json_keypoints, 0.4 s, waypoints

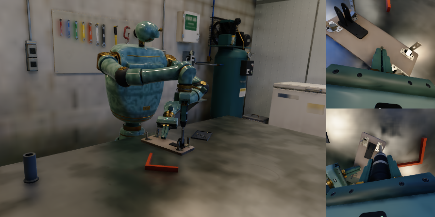R 618 -150 177, 0 1 -100, 71 -71 0, 33. L 452 -113 32, 47 -67 -58, -82 -57 0, 2. Base. Camera 1353 -945 447, -72 66 -21, 67 75 4
{"right": {"points": [618.0, -150.2, 297.2, 599.7, -130.9, 177.3, 637.2, -168.2, 177.2]}, "left": {"points": [395.5, -32.7, 101.1, 442.8, -119.3, 31.8, 460.7, -106.7, 31.8]}, "base": [0.0, 0.0, 0.000]}

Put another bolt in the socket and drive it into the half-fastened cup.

{"right": {"points": [590.1, -127.0, 352.4, 583.5, -119.4, 232.4, 597.7, -133.5, 232.4]}, "left": {"points": [386.6, -6.8, 126.9, 445.5, -93.5, 67.7, 461.0, -80.8, 67.9]}, "base": [0.0, 0.2, 0.000]}
